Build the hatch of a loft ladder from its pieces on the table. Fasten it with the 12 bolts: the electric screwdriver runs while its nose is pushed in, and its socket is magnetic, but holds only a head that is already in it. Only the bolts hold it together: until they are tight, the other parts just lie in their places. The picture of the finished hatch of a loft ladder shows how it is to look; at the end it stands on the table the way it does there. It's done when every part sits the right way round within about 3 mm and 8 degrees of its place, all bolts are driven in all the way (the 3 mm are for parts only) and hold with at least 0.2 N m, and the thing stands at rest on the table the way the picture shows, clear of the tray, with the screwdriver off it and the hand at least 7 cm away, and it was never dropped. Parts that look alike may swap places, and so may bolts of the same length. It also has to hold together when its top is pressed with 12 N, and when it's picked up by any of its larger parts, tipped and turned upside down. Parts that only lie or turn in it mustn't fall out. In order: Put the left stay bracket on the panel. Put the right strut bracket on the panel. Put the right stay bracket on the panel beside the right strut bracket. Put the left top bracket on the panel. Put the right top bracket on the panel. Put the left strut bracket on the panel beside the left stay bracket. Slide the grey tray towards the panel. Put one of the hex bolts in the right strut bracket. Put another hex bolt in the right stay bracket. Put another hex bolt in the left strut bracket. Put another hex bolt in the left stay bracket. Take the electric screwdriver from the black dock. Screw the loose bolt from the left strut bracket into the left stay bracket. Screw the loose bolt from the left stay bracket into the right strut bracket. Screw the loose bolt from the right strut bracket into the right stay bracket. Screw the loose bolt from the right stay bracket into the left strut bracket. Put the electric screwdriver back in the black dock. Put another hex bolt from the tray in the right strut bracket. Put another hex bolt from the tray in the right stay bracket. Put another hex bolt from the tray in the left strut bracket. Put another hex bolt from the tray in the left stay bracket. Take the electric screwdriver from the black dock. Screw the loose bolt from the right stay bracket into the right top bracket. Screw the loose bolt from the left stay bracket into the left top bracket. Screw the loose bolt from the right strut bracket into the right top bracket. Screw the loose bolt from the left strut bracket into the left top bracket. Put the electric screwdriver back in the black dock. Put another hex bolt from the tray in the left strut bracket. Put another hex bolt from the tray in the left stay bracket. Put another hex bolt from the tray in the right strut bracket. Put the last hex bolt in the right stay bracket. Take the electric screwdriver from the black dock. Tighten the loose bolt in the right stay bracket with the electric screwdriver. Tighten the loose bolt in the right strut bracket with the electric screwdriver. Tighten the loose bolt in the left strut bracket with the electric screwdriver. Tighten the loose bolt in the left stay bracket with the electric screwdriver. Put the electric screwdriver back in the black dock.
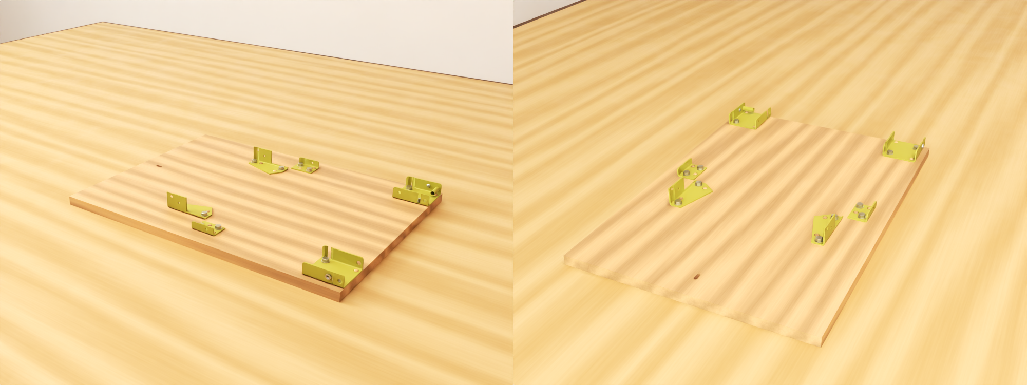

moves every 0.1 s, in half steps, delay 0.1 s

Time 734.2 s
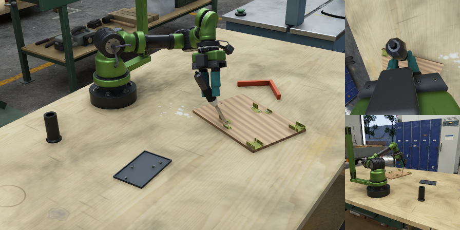C529 R523653557503590457424530557028e513641649

R470476459519470518500
R469490460520466516500
R475502465522460512500
R479510472522456509500
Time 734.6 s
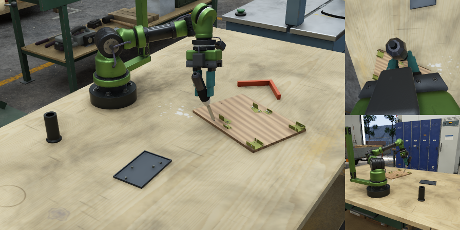C529 R517649549499595470410513542028e516622639

R485516478521454506500e496444452
R492518482520450502500
R501518487517448497500
R510518493515448492500
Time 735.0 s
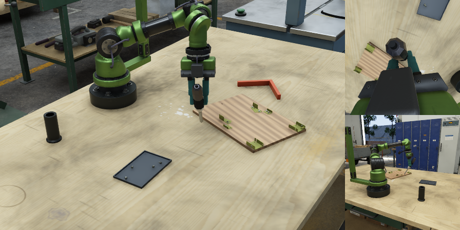C529 R514653544503599487400504509028e515609628

R518516495511450491500
R523512496508452488500e488470472
R528506499505454486500
R533500500502456486500
